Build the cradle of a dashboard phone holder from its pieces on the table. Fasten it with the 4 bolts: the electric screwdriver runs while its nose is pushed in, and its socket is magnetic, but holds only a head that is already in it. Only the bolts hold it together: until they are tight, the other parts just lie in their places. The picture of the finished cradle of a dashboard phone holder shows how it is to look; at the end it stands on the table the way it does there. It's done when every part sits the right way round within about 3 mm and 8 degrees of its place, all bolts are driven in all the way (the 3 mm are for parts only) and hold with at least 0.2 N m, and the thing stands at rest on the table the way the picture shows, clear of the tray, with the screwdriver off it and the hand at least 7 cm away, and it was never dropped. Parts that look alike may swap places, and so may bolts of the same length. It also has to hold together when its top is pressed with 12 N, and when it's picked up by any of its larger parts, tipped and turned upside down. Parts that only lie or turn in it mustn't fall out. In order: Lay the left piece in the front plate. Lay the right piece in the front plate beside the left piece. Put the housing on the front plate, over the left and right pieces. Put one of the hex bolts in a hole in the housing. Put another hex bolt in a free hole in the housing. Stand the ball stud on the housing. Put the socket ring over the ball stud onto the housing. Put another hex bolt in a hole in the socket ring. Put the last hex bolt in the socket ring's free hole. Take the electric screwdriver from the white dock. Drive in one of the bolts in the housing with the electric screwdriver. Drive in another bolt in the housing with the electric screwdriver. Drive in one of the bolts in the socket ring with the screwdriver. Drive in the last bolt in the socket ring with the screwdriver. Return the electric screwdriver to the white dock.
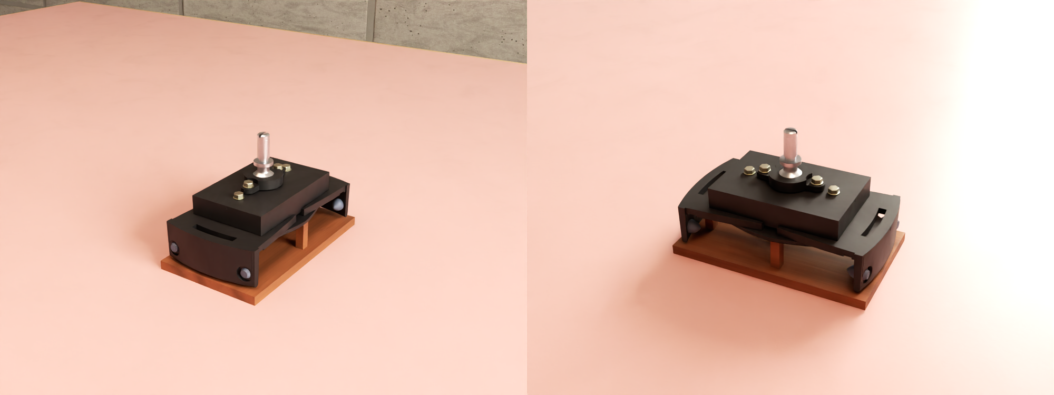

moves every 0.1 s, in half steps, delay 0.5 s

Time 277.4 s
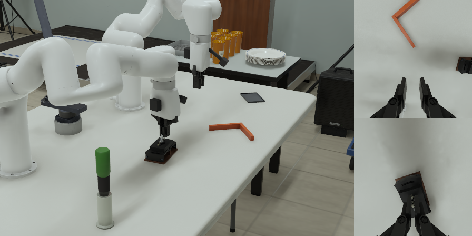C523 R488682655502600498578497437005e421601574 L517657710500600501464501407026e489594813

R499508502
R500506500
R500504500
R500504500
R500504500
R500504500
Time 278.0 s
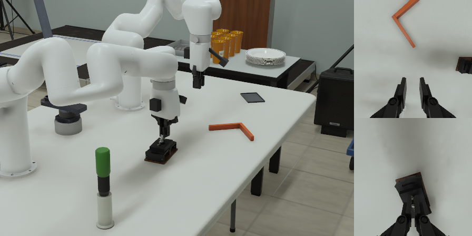C523 R488683655502600498578497437005e422601574 L517657710500600501464501407026e489594813

hold
R501502498
R501502498
R503504500
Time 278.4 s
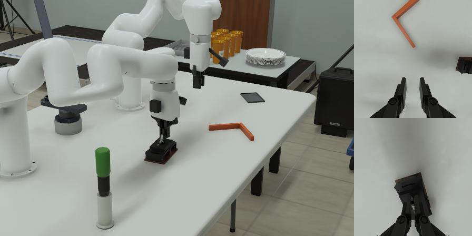C523 R488684655502600498578497437005e422602574 L517657710500600501464501407026e489594813

R501504498
R500500500
R498498499
hold
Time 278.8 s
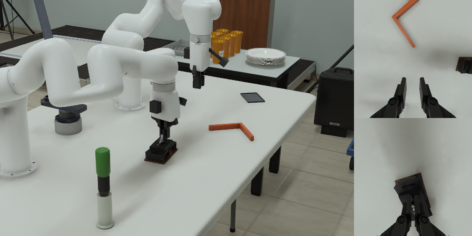C523 R488684655502600498578497437005e422602574 L517657710500600501464501407026e489594813

hold
hold
hold
hold
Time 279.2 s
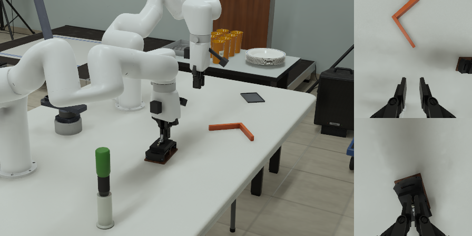C523 R488684655502600498578497437005e422602574 L517657710500600501464501407026e489594813

hold
hold
hold
hold
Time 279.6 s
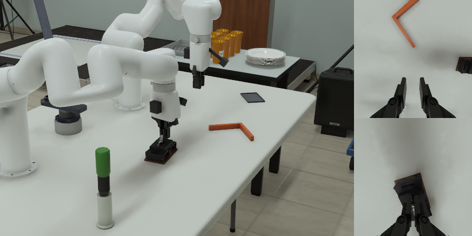C523 R488684655502600498578497437005e422602574 L517657710500600501464501407026e489594813

hold
hold
hold
hold
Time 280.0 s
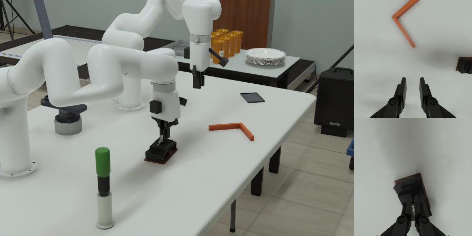C523 R488684655502600498578497437005e422602574 L517657710500600501464501407026e489594813

hold
hold
hold
hold
